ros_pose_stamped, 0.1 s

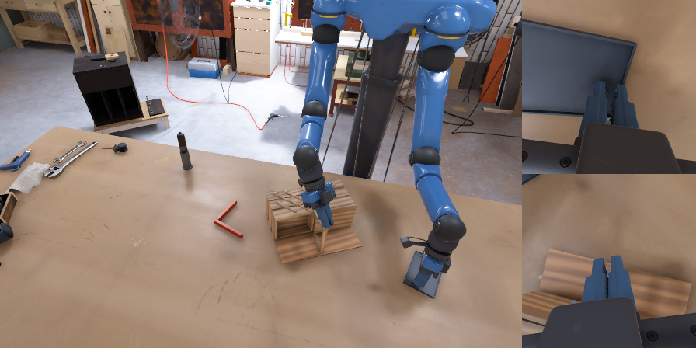R 697 150 166, 17 53 -83, 95 -30 0, 6. L 627 460 28, 19 1 -98, 98 7 19, 10. Base. Camera 1336 359 948, -60 -44 -67, -58 81 -1
right_pose: {position: {x: 0.6968, y: 0.1496, z: 0.1663}, orientation: {x: -0.772, y: -0.566, z: -0.233, w: 0.170}}
right_gripper: {position: 0.0062}
left_pose: {position: {x: 0.6272, y: 0.4605, z: 0.0275}, orientation: {x: 0.679, y: 0.728, z: 0.069, w: 0.066}}
left_gripper: {position: 0.0098}
base: {forward: 0.0000, left: 0.0000, turn_left: 0.000}

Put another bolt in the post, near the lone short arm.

right_pose: {position: {x: 0.6970, y: 0.1502, z: 0.1639}, orientation: {x: -0.772, y: -0.566, z: -0.233, w: 0.170}}
right_gripper: {position: 0.0002}
left_pose: {position: {x: 0.6274, y: 0.4605, z: 0.0261}, orientation: {x: 0.676, y: 0.731, z: 0.071, w: 0.064}}
left_gripper: {position: 0.0099}
